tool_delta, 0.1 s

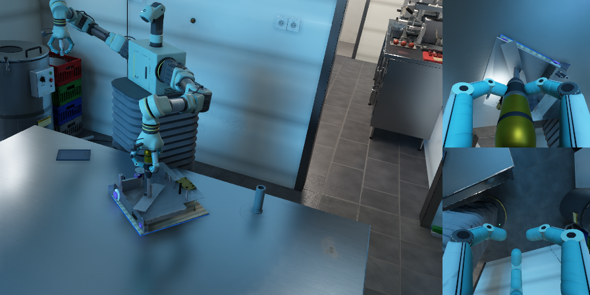R -753 677 2192, 1 100 0, -33 0 94, 36, tips 0 -26 133, 23 13 133, -22 13 133. L -174 808 1357, 0 100 -2, -100 0 2, 28, tips 0 22 131, 19 -12 129, -20 -7 128. Base. Camera 1025, 5 46 89, 99 -11 0

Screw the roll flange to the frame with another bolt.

R500498500500500500501t500500500i501500500m500500500 L499497516501498500485t500484491i478514486m520507488 B500500500
